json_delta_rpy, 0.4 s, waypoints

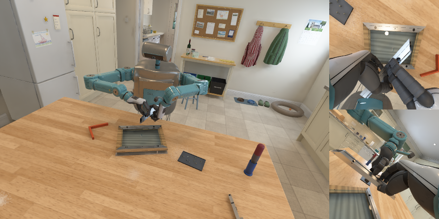R 576 -37 961, 24 47 -85, 42 74 53, 9, tips 15 35 124, 24 58 125, 7 59 125. L 538 -21 952, -51 -76 -40, -21 -34 92, 12, tips 17 -27 107, 17 -65 108, 6 -44 68. Base. Camera 1465 23 1501, -87 5 -48, 0 99 10

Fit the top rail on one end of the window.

{"right": {"position": {"x": 0.0, "y": 0.1, "z": 0.3}, "grip": 0.14, "thumb": {"thumb_x": -0.2, "thumb_y": -2.7, "thumb_z": 0.2}, "index": {"index_x": -0.5, "index_y": 2.8, "index_z": 0.2}, "middle": {"middle_x": 0.1, "middle_y": 2.7, "middle_z": 0.1}}, "left": {"position": {"x": -0.2, "y": -0.3, "z": -0.2}, "rotation": {"roll": 0.1, "pitch": 0.1, "yaw": 0.0}, "grip": 0.00, "thumb": {"thumb_x": -0.2, "thumb_y": -2.8, "thumb_z": -1.4}, "index": {"index_x": 0.4, "index_y": 5.1, "index_z": -2.5}, "middle": {"middle_x": 0.0, "middle_y": 0.0, "middle_z": 1.0}}, "base": {"forward": -0.1, "left": 0.1, "turn_left": 0.0}}
